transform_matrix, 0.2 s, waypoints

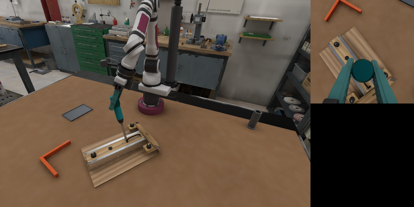R 347 -18 229, 18 -32 -93, -96 -25 -10, 34. Camera 785 337 599, -78 -30 -55, -39 92 4
matrix: 0.198 -0.963 0.184 0.347 -0.913 -0.249 -0.323 -0.018 0.357 -0.104 -0.928 0.229; gripper: 0.034

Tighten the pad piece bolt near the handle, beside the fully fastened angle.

matrix: 0.197 -0.963 0.185 0.348 -0.914 -0.249 -0.321 -0.018 0.355 -0.106 -0.929 0.231; gripper: 0.025
